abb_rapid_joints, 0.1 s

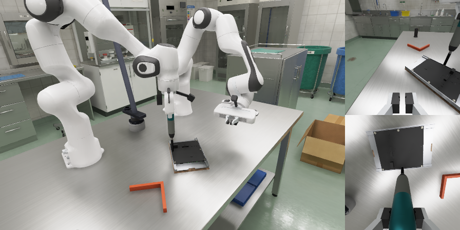R joints 22 -13 20 149 6 44 -7, 376 -78 229, -1 -1 -100, 70 -71 0, 31. L joints -19 24 23 135 93 64 22, 541 157 142, 16 -96 -23, -99 -17 -1, 8. Camera 964 -655 585, -64 65 -41, 73 69 -5
T_ROB_R: MoveAbsJ [22.2,-12.6,19.9,148.6,5.6,44.2,-7.4], vmax, fine, tool0;
T_ROB_R: g_MoveTo 31.1;
T_ROB_L: MoveAbsJ [-18.7,24.3,23.1,135.4,93.1,64.0,21.6], vmax, fine, tool0;
T_ROB_L: g_MoveTo 7.6;

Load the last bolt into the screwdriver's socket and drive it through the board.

T_ROB_R: MoveAbsJ [22.6,-13.1,20.1,149.1,5.9,44.0,-7.3], vmax, fine, tool0;
T_ROB_R: g_MoveTo 0.2;
T_ROB_L: g_MoveTo 8.8;
